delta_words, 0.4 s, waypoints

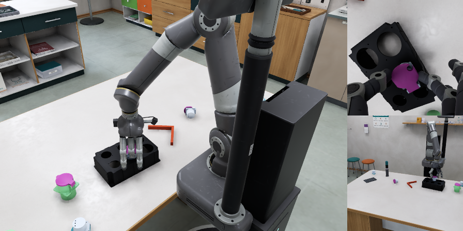R -160 795 913, -3 99 10, 7 10 -99, 49, tips 0 -38 176, 30 95 176, 0 35 178, -30 94 176. Base. Camera 915, 1 57 82, 100 -1 0

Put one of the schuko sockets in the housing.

R left 1 down 6 away 5 tipnear 7 close 15t500514497i500501500m500479494r500501500 B500500500
